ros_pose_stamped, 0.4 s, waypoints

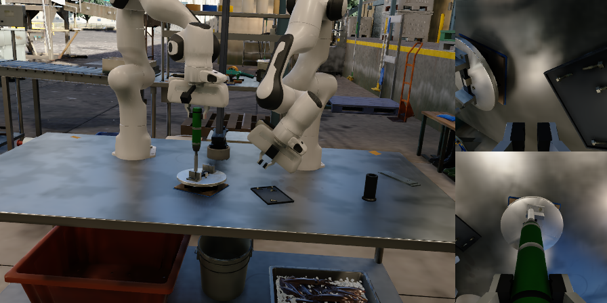R 459 -38 1032, 1 -1 -100, -26 -97 1, 30. L 398 189 864, -8 -54 -84, 19 82 -55, 10. Camera 1883 149 1309, -96 -6 -27, -7 100 4
right_pose: {position: {x: 0.4592, y: -0.0375, z: 1.0325}, orientation: {x: 0.991, y: -0.132, z: 0.005, w: 0.004}}
right_gripper: {position: 0.0299}
left_pose: {position: {x: 0.3985, y: 0.1885, z: 0.8639}, orientation: {x: -0.104, y: -0.953, z: 0.285, w: 0.011}}
left_gripper: {position: 0.0103}

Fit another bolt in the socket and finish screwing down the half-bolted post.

right_pose: {position: {x: 0.4591, y: -0.0377, z: 1.0334}, orientation: {x: 0.991, y: -0.131, z: 0.005, w: 0.004}}
right_gripper: {position: 0.0002}
left_pose: {position: {x: 0.3875, y: 0.1995, z: 0.8455}, orientation: {x: -0.372, y: -0.916, z: 0.154, w: -0.006}}
